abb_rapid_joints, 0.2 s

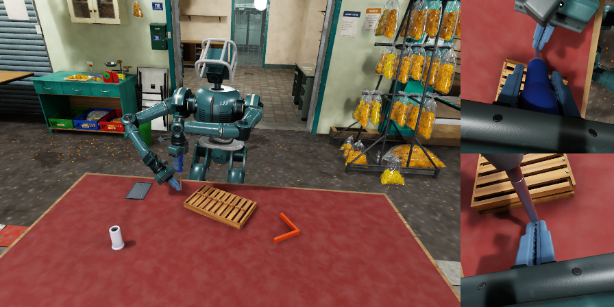R joints 66 52 -95 99 -59 26 -62, 467 -87 807, 19 79 -58, 97 -24 0, 2. L joints 89 0 -82 72 -93 96 -27, 470 -74 946, 0 -2 -100, -99 16 0, 36. Torso joints 349. Base. Camera 1544 399 1625, -87 -18 -47, -22 98 3
T_ROB_R: MoveAbsJ [66.2,51.6,-94.9,99.3,-59.1,26.1,-61.7], vmax, fine, tool0;
T_ROB_R: g_MoveTo 1.7;
T_ROB_L: MoveAbsJ [88.8,-0.3,-82.4,72.0,-93.0,95.8,-27.3], vmax, fine, tool0;
T_ROB_L: g_MoveTo 35.5;
Set_torso [348.7];
Set_base [0.0,0.0,0.0];

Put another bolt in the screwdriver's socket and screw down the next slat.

T_ROB_R: MoveAbsJ [66.2,51.6,-95.0,99.4,-59.1,26.0,-61.7], vmax, fine, tool0;
T_ROB_R: g_MoveTo 0.0;
T_ROB_L: g_MoveTo 0.0;
